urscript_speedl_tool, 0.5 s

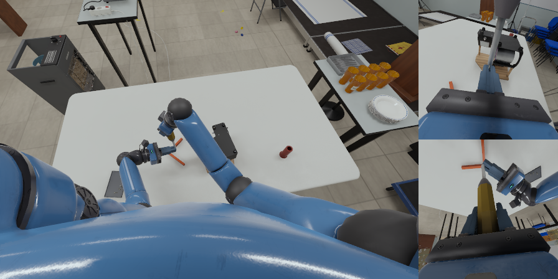R -183 619 372, -42 88 22, -48 -1 -88, 36. L -183 795 359, 89 28 37, 39 0 -92, 2. Base. Camera 977, 0 89 46, 100 0 0

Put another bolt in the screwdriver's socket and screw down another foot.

speedl(in_tool([0.000, 0.000, 0.000, 0.00, 0.00, 0.00]), a=5) # right
rq_move(183) # right
speedl(in_tool([0.000, -0.001, 0.000, -0.01, 0.00, 0.00]), a=5) # left
rq_move(218) # left
set_base([0.000, 0.000, 0.000])
